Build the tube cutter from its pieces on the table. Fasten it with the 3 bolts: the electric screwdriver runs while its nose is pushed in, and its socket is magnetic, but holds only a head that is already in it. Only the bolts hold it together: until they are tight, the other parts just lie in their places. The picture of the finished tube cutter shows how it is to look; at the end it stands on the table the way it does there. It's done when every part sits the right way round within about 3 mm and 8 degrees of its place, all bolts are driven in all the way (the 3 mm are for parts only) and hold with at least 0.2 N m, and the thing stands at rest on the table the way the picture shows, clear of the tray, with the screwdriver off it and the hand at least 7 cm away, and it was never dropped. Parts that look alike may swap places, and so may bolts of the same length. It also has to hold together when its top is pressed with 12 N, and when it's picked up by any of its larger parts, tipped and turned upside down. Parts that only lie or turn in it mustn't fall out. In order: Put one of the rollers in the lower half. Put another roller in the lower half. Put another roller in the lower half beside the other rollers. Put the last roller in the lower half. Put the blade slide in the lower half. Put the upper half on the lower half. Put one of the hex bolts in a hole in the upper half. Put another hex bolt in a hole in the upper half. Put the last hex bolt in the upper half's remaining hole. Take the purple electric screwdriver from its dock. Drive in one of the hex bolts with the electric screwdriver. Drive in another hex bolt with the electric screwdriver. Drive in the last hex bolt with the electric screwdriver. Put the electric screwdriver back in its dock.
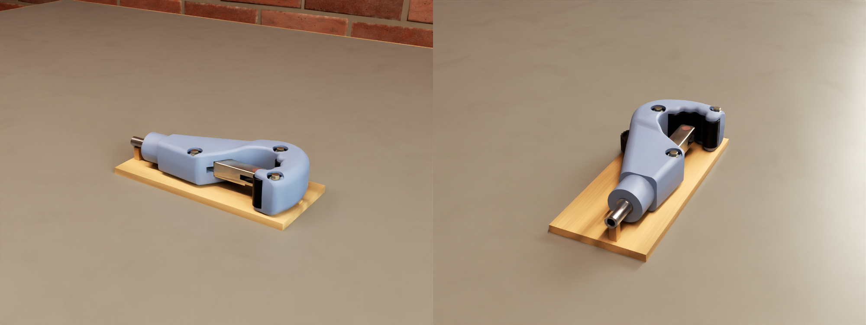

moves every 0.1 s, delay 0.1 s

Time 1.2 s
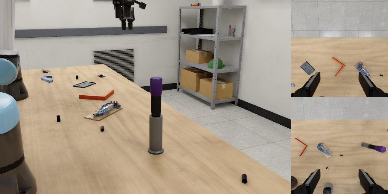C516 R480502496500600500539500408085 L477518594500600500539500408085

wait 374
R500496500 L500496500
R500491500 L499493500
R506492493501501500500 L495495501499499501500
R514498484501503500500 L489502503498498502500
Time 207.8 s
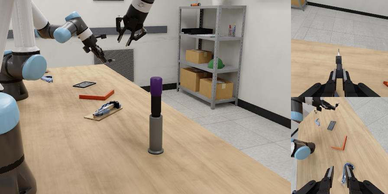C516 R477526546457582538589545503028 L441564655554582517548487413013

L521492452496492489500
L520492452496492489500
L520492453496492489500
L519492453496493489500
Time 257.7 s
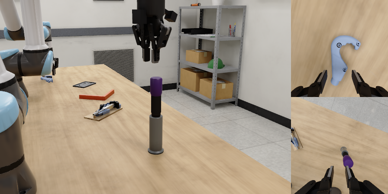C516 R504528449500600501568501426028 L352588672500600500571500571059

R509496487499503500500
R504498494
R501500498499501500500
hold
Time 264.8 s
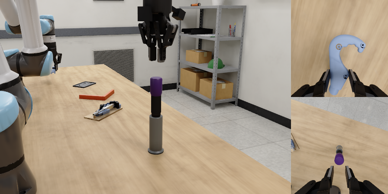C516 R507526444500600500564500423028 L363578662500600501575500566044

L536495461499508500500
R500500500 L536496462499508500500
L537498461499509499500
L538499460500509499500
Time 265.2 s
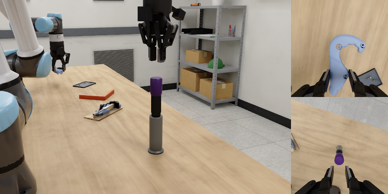C516 R507526444500600500564500423028 L379576645499600500582500557044

L537499460500508499500
L537499460499508499500
L536499459499508499500
L536499458499509500500
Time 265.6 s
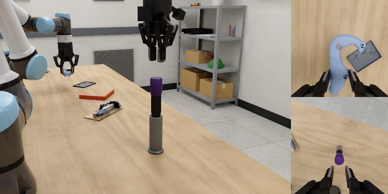C516 R507526444500600500564500423028 L395575627499600501589500546044

L534500459499509499500
L535500458499508499500
L534500459499508499500
L533500457499508499500
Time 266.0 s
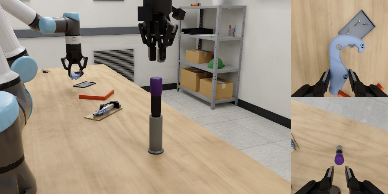C516 R507526444500600500564500423028 L410575609499600501594501534044

L533499456499508499500
L533499455500509499500
L531499454499509499500
L529499454499508499500
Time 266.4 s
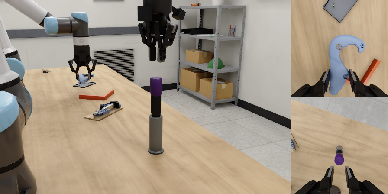C516 R507526444500600500564500423028 L424575590499600501598500522044

L528498454499508500500
L527498454499508500500
L527498453499508499500
L525498452499508499500
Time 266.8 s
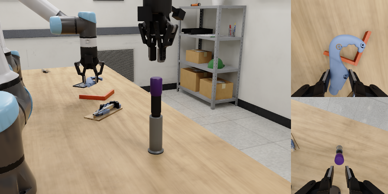C516 R507526444500600500564500423028 L436574570499600501599501510044

L523498450499509499500
L523498448499509499500
L522499449499508500500
L522501449499508500500
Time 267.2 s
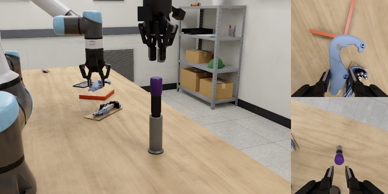C516 R507526444500600500564500423028 L446573548499600501600501498044

L522504450499507500500
L520509455499506499500
L514516467499504499500
L509519478
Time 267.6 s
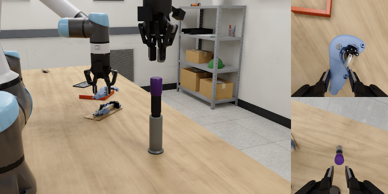C516 R507526444500600500564500423028 L455576528499600501599501488044

L504518490
L502513497
L500506500
hold
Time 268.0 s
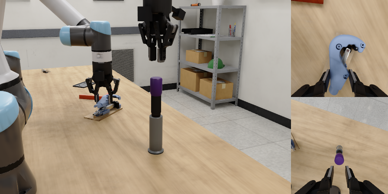C516 R507526444500600500564500423028 L457583524499600501599501487044

hold
hold
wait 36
L501501500
L501503500
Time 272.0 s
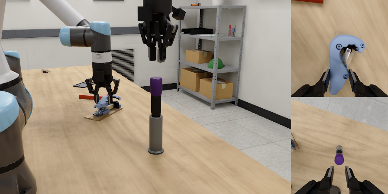C516 R507526444500600500564500423028 L457583524500600501599501487044

L501504499499501499500
L501503499
L500502500
L500501501
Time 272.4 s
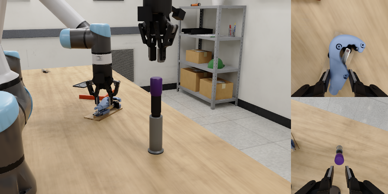C516 R507526444500600500564500423028 L457585523500600500599500486044

L500501501
L500502500
L499502500
L499501500
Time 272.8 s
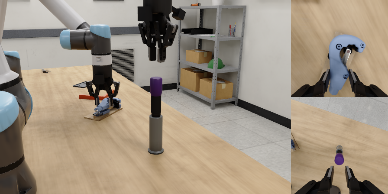C516 R507526444500600500564500423028 L457586524500600500599500486044

L500501500
hold
L500500501
hold
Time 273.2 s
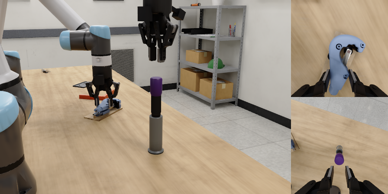C516 R507526444500600500564500423028 L457587524500600500599500486044

L500500501
hold
L499501500
L500501500
hold
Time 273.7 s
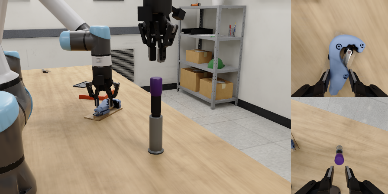C516 R507526444500600500564500423028 L457587524500600499599499486044

L500500500
L500500500
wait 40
L500500500
L501500500501500500500
L501501500
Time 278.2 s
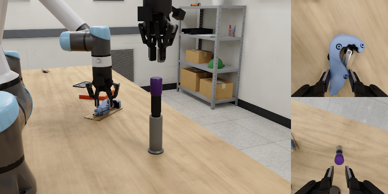C516 R507526444500600500564500423028 L457587524500600500599500486044

L501501500
hold
L502500500
L502501499
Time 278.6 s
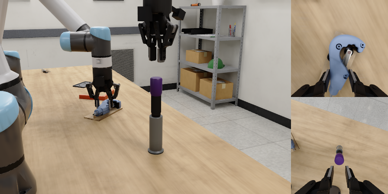C516 R507526444500600500564500423028 L457588524500600500599500487044

L500499500500500500500
L501500500
hold
hold
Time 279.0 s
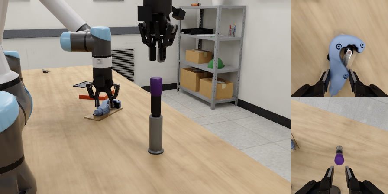C516 R507526444500600500564500423028 L457588524499600501599501487044

hold
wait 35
L500500500
L500501500
hold
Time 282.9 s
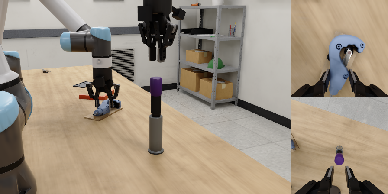C516 R507526444500600500564500423028 L457588524500600501599500487044

L500501500499500500500
L500502500
hold
L500499500
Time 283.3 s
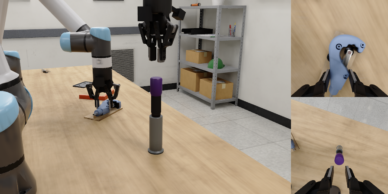C516 R507526444500600500564500423028 L457588524500600500599500487044

hold
hold
hold
hold
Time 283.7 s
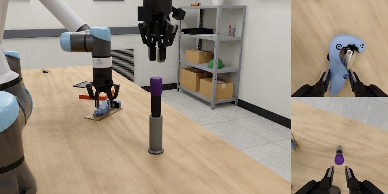C516 R507526444500600500564500423028 L457588524500600500599500487044

hold
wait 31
L501500500500500500514
L501500500500500500512
hold
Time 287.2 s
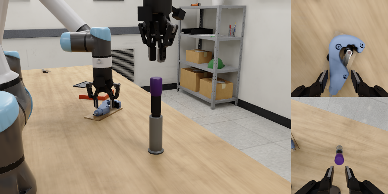C516 R507526444500600500564500423028 L457588524500600500599500487060

hold
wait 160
L500495500
L499489502
L497481508
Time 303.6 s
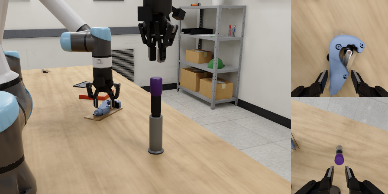C516 R507526444500600500564500423028 L457588524500600500599500487057

L494477516498500501500
L491480530495501503500
L488487543492503504460
L486493549491503505500
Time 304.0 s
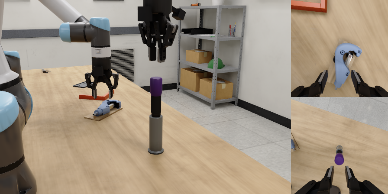C516 R507526444500600500564500423028 L455579531499600496599501486057

L485497552490503505500
L484500552490503505500
L483501551490503505500
L481500552490503505500
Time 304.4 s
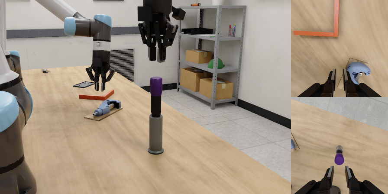C516 R507526444500600500564500423028 L448577553492598481598504481017

L480499551490502505500
L481498551490502505500
L483499549490503505500
L483499549490503504500
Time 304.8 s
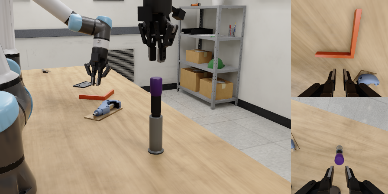C516 R507526444500600500564500423028 L440576576486593466597506476017

L483500548490503504500
L483501547490503505500
L483502547490503505500
L483502548490503504500
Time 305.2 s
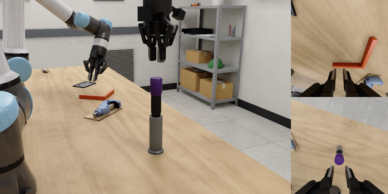C516 R507526444500600500564500423028 L432576597480586453596507471017

L483500550490503504500
L483500553490503504500
L483502553489503504500
L482504550489503504500
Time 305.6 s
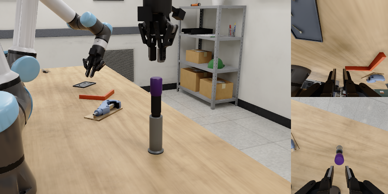C516 R507526444500600500564500423028 L424576620474576441594506467017

L481505549489503504500
L482508546489503504500
L483514545490502504500
L486520537492502503500
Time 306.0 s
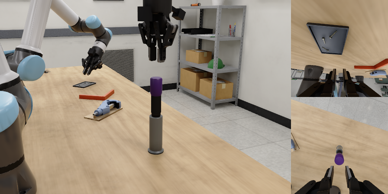C516 R507526444500600500564500423028 L416578641469564430593505463017

L490523525495502502500
L495520512
L499514504
L500508500
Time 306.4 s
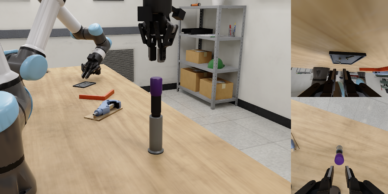C516 R507526444500600500564500423028 L411587652466557425592504461017

L500503499500500500500
L500500500
hold
hold
hold
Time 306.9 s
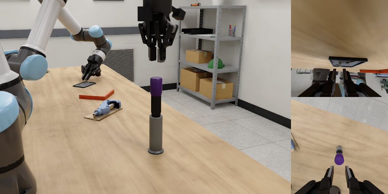C516 R507526444500600500564500423028 L411588652466557426592504461017

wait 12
L500501499500502500500
L500504498500504501500
L501505498500504501500
L500504499500502500500
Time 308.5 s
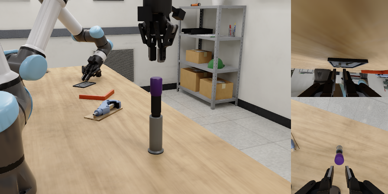C516 R507526444500600500564500423028 L411590652462557427590505457017

L500503500
L500503500
hold
hold
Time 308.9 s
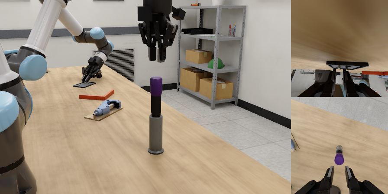C516 R507526444500600500564500423028 L412591652462557427590504456017

L500500501500500500493
L500501501
hold
L500502500
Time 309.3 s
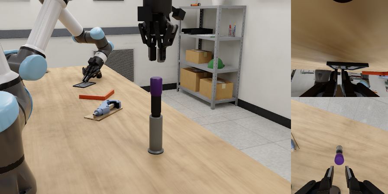C516 R507526444500600500564500423028 L412591652462557427590504456009

hold
L500501501
L501501501
L500502500
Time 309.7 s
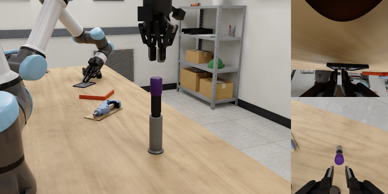C516 R507526444500600500564500423028 L412592652462557427590504456009

L500502499
L500502499
L500503499
L500500500
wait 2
